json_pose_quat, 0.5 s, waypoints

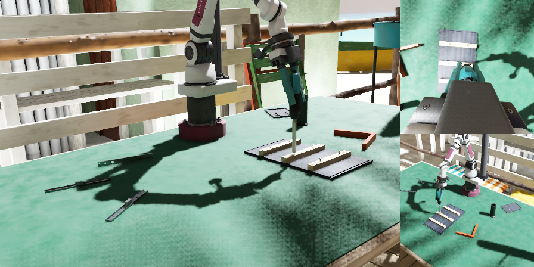R 426 3 178, 34 0 -94, 0 -100 0, 27. Camera 1165 -850 396, -78 56 -26, 60 80 -5
{"arm": {"position": [0.426, 0.003, 0.178], "rotation": [0.000, -0.985, 0.000, -0.172], "gripper": 0.027}}

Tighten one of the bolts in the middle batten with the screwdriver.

{"arm": {"position": [0.426, 0.003, 0.176], "rotation": [-0.003, -0.985, 0.000, -0.171], "gripper": 0.000}}
